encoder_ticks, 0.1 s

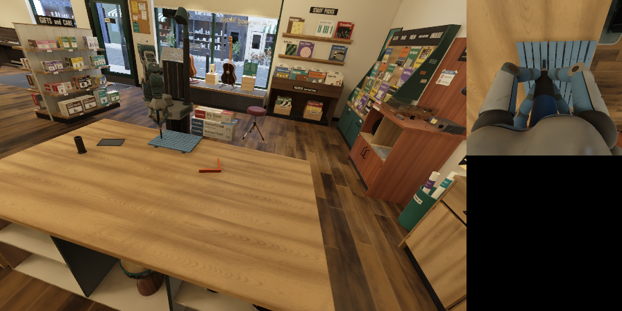R joints 1 -43 8 116 0 57 -94, 469 214 167, -1 -2 -100, -72 70 0, 25, tips 0 -23 156, 23 0 155, 0 22 156, -21 0 156. Torso joints 554. Base. Camera 1580 959 695, -84 -16 -51, -24 96 10
2060,1559,2143,3366,2049,2696,976,25,0,-23,156,23,0,155,0,22,156,-21,0,156,554,0,0,2048

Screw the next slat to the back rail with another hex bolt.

2028,1565,2168,3329,2048,2708,1003,11,0,-6,147,-5,-4,138,-2,-1,143,6,-4,139,554,0,0,2048
